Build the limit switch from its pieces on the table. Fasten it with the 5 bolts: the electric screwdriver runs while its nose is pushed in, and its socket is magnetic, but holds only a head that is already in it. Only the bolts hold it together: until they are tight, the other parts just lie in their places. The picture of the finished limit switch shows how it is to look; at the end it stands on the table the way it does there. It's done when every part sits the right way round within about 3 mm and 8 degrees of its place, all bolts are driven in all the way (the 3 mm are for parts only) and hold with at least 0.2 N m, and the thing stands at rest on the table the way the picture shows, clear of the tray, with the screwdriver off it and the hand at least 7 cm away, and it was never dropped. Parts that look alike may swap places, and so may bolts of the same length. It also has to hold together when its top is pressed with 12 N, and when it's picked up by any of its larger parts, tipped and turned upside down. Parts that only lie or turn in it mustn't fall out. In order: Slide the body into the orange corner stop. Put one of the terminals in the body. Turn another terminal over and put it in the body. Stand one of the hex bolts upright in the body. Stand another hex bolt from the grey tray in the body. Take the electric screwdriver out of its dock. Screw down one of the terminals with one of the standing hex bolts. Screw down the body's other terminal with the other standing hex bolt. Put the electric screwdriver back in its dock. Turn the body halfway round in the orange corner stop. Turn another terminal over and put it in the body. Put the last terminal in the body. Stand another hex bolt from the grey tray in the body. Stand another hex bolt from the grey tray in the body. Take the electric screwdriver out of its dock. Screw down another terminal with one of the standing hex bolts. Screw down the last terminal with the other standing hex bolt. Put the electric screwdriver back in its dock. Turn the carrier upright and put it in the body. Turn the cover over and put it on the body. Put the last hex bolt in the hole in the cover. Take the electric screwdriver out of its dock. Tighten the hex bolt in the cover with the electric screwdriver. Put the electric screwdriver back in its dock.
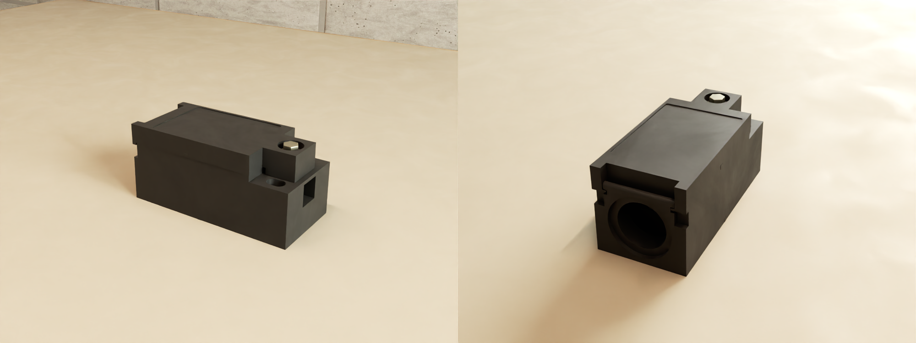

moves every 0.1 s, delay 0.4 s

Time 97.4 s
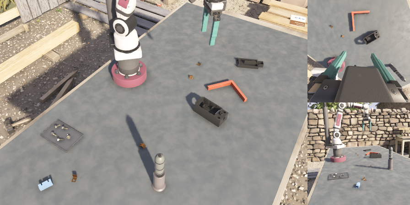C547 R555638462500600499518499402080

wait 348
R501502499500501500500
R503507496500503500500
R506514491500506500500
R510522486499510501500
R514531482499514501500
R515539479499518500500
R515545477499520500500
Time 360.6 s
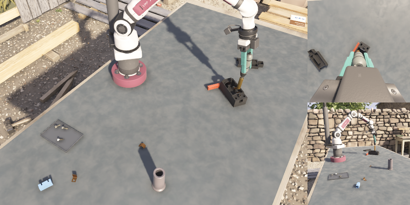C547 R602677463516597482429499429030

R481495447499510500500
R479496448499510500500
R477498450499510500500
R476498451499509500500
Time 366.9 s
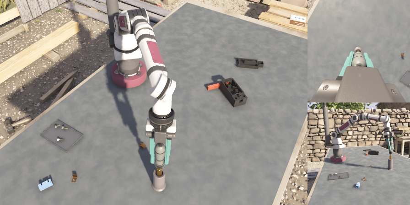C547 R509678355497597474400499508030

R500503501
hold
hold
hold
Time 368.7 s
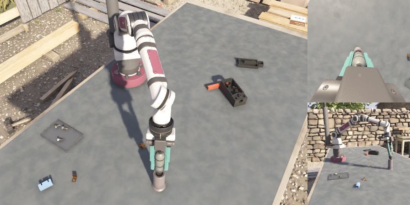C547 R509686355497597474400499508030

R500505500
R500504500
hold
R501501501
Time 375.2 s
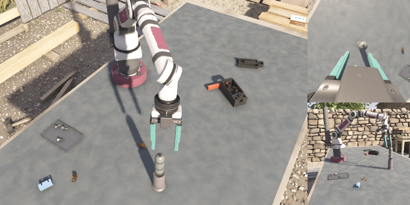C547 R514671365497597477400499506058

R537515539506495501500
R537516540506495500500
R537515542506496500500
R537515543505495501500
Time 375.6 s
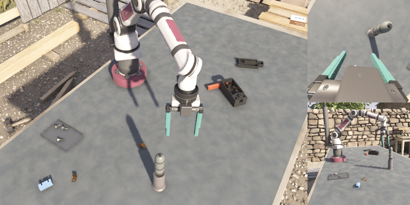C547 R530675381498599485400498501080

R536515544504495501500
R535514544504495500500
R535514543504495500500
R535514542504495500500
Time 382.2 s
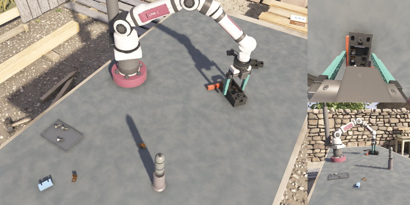C547 R596712466499600499405499469080

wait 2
R500500500500500500460
R500500500500500500460
R500500500500500500460
R500500500500500500460
R500500500500500500460
R500500500500500500490
R500500500500500500490
R498499498500497500490
R495499495500493500500
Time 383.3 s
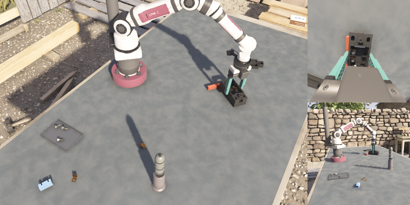C547 R596712466499600499405499469060

R491497491500485500500
R486496487501477500500
R483495486501470500500
R482494487500465500500
R483496492499463500500
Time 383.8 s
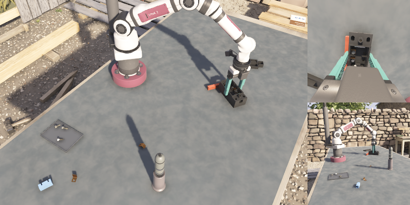C547 R594712465499600499408499462060

R485497497500462501500
R489498502500461501500
R492499504500462501500
R496499503500462500500
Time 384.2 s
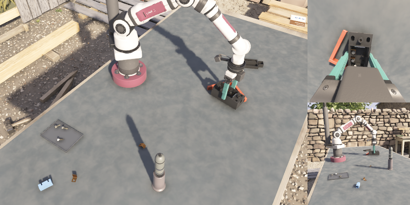C547 R587710459500600500434500424060

R499499502500461500500
R501500501500462500500
R501500500500462500500
R500499498500462500500
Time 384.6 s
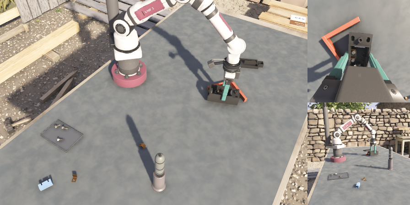C547 R583710460499600499485499401060

R500499497500462499500
R502499497500462499500
R504499497499461500500
R506499497499461500500
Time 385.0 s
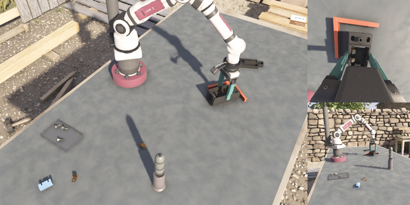C547 R583710460500600499541499409060

R510499497500462500500
R512499499500462500500
R514499502500462499500
R514499505500465499500
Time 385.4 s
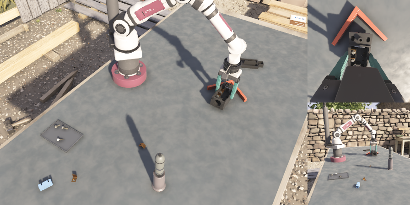C547 R584710459501600498584499446060

R513500507500469500500
R510500507500476500500
R508499505500484499500
R504499503500492499500
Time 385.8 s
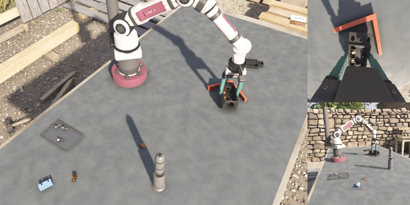C547 R589709459501600499600499499060

R501500501500497500500
hold
hold
R500499500
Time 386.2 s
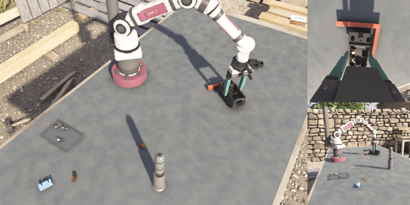C547 R593709462502600499596499530060

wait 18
R501500501
R503502504501500500500
R504504507
R505505508
R504505507501499501500
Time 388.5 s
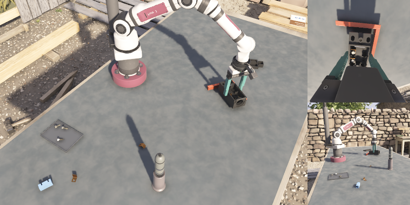C547 R593709462502600499595499531060

R503503505
R502501503500500500500
R501500502
R501500502
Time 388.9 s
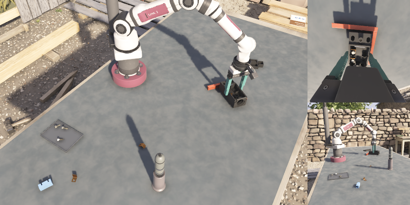C547 R595711465501600500595499531060

R501500503
R501500503
hold
hold
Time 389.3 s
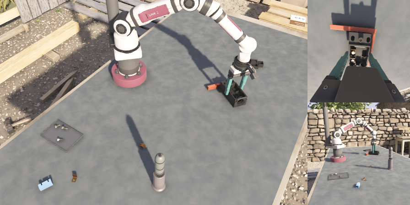C547 R596712466501600501595499531060

hold
hold
hold
hold
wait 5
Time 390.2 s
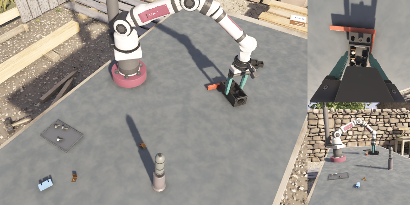C547 R596712467500600500595500531060

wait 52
R501499501500500499520
R501500501
R501500500
hold
hold
R500497500
R500493500
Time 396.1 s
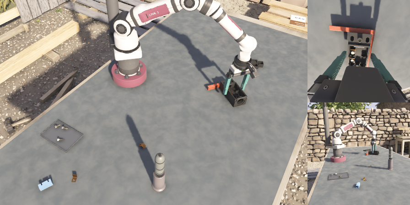C547 R596712467500600500595500531080

R499488497500501500500
R499482493500504500500
R496480484499508501500
R492480474498513502460
R487484463498519503460
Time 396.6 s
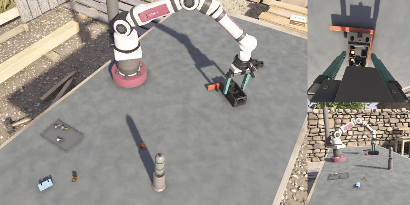C547 R596711467501600500595499531080

R483488453497524504460
R477493449496527505460
R472496451495528505470
R468498453495529506500
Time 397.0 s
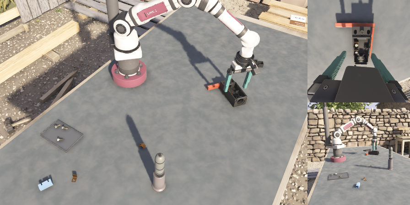C547 R594703460500600499598500520080

R465499455495529506500
R462500456495529507500
R460500458495529507500
R457501461495529508500
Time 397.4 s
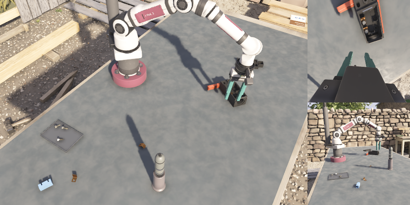C547 R585699440493600496598506482030

R454503464495529508500
R452505467495529509500
R450506471495530509500
R449507474495530510500
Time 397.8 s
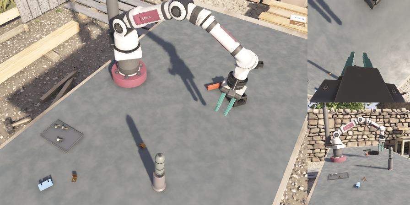C547 R570698421483598495581512443026

R448508477495529511500
R447509480495529511500
R447509482495529511500
R447511484495529512500
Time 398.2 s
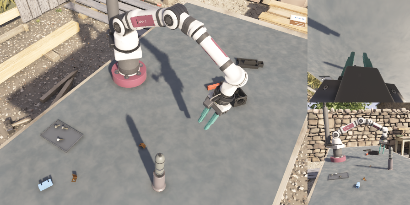C547 R549700407470596500548515413026

R446512487495529513500
R449512492495527513500
R455512496496524512500
R465511498497518509500
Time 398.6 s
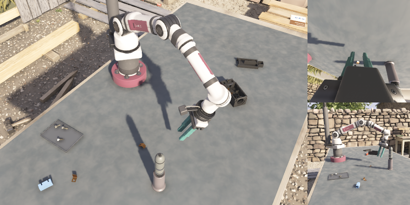C547 R527703398459591509505512401026

R476508499498512507500
R487504500498506504500
R495502500499502502500
hold
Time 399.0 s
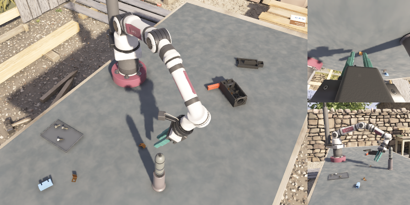C547 R506708394450584522465504407026

R500500500
hold
hold
hold
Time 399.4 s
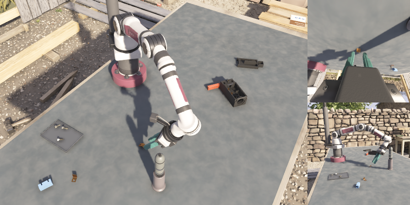C547 R499710394448581526454499411026

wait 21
R497503501
R490510505
R484517509500501500500
R485516510
R491510506
hold
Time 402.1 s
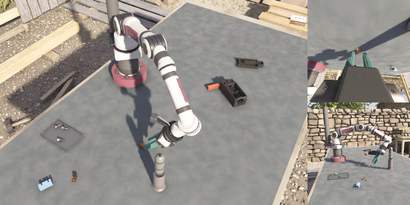C547 R499711394448581526454499411026

R500500500
hold
hold
hold
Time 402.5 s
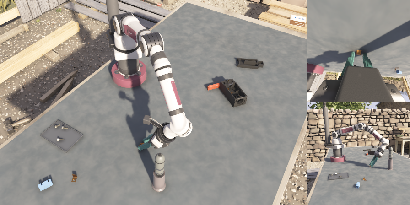C547 R493717398448581526453499412026

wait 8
R500500500500501500474
hold
hold
hold
R500498501
R501495501
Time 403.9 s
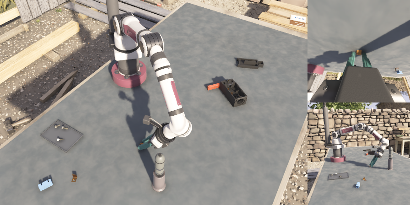C547 R493717398448581527452499412015

R504491504502499498500
R508488510505497495500
R516487519508496491500
R525488527511494486500
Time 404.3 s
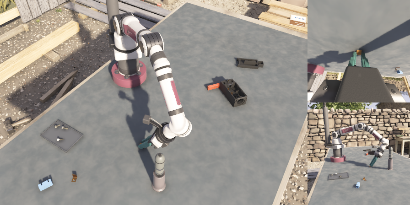C547 R493716398448581527452499412014

R533490533513492481500
R540492538514491477500
R545493540514491474500
R547493539513492473500
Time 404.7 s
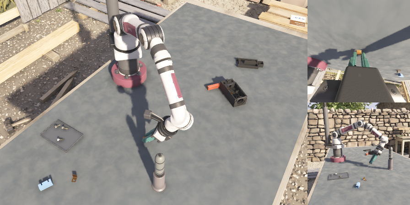C547 R498712404454584531457510410014

R548492537511492472500
R549490535509492471500
R551489532507493469500
R554489530505494468500
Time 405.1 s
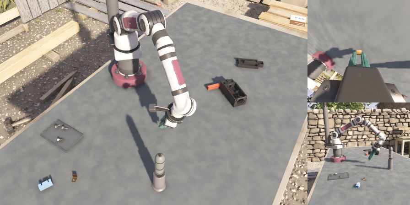C547 R516708419478588542478537410014

R556491526503496468500
R558494521500497468500
R559496514497499467500
R560497507494501468500
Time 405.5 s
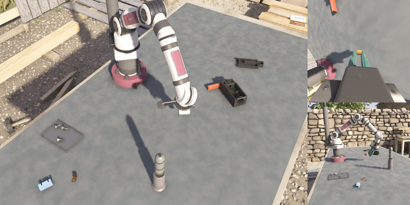C547 R534705432504586550504550413014

R559502499491504470500
R555511490488507472500
R547518484486508477500
R537522481485509484500
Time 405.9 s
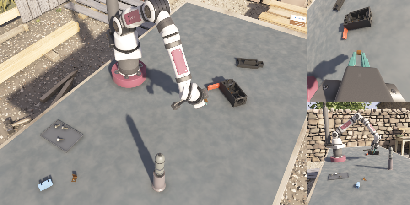C547 R561702442543575551533540414014

R527521482488508489500
R516517485491506494500
R508511490495504497500
R503505496
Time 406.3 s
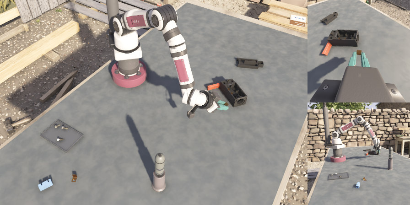C547 R581706439568563538537516408014

R501502499499501500500
hold
hold
hold
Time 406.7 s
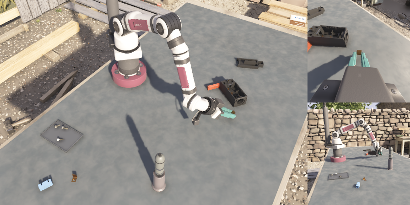C547 R589713433577559524530500405014

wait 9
R499502500
R499504499
R500505499
R500504500
R500503500500500501500
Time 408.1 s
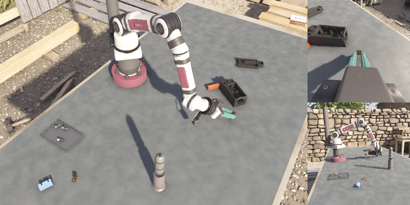C547 R589713433577559524530499404014

R500502500
R500502500
R500502500
R500502500
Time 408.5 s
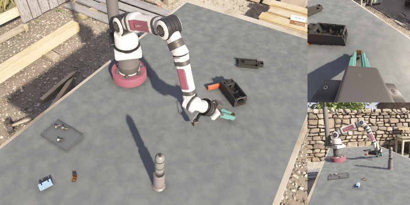C547 R589715433577559524530500404014

R501503500
R501504500500500500500
R500500500
hold
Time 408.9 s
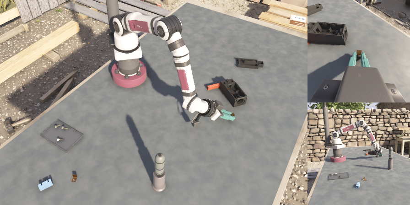C547 R589716433577560524530500405014

hold
hold
hold
hold
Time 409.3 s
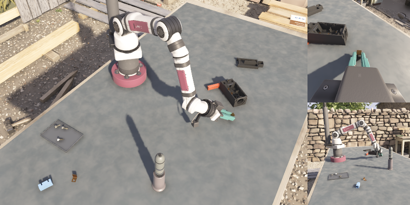C547 R589716433577559524530500405014

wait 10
R501500500
R501500500500500500514
R500500500500500500512
hold
hold
R500499499
R498497498
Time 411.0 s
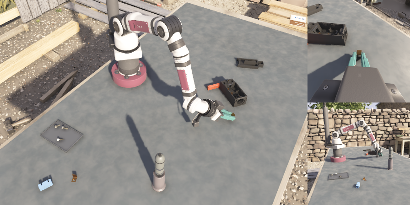C547 R589716433577560524530500405018

R496494499500499500500
R495491503498496500500
R495488508496490501500
R497488515493483502500
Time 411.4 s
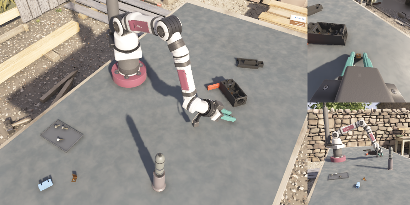C547 R589715432577560524530500405026

R499490522489476503488
R500494525485469505500
R499498524483465506500
R496502518481463507500
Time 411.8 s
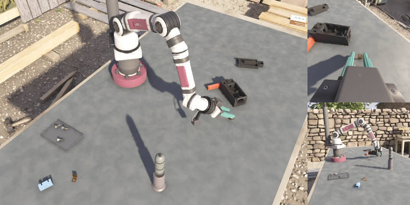C547 R587711435573561529539496408026

R494503510479464508500
R494503500477465509500
R495502492476467510500
R497501484475469510500
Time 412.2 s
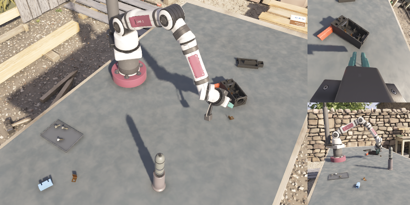C547 R587709445552574542576483437014

R500498479475471510500
R503494477477475509500
R504493479480481507500
R504494484485487504500
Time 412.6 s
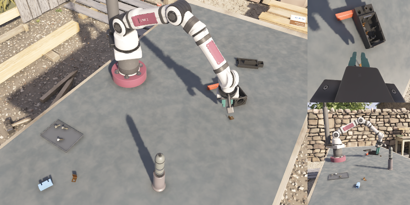C547 R584710444521592532598482489014

R503495489491492503500
R502497495495496502500
hold
hold
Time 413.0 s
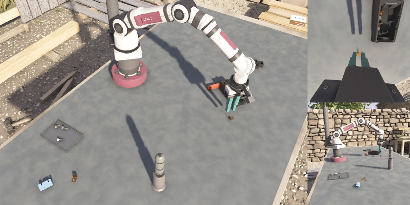C547 R585708435503600506597496525014

hold
hold
hold
hold
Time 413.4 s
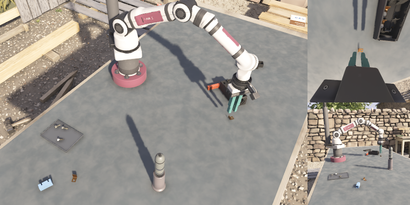C547 R586707433501600499595500531014

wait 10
R500505499500500499500
R500518497
R500527495501500498500
R500521496
hold
hold
hold
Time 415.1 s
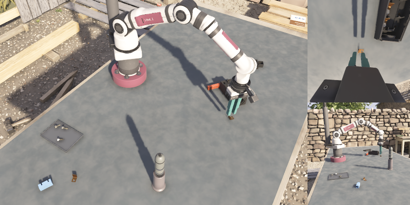C547 R586712432501600500595499531014

R500500500
hold
hold
hold
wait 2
